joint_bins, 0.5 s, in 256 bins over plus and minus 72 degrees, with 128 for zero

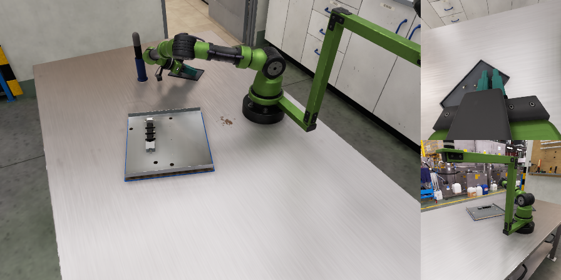R joints 14 73 -56 84 -145 -92 -35, 147 -365 29, -84 0 -54, 0 100 0, 11. Camera 634 802 752, -33 -66 -67, -90 44 0

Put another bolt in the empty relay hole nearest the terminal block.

128 129 128 128 128 129 128 20
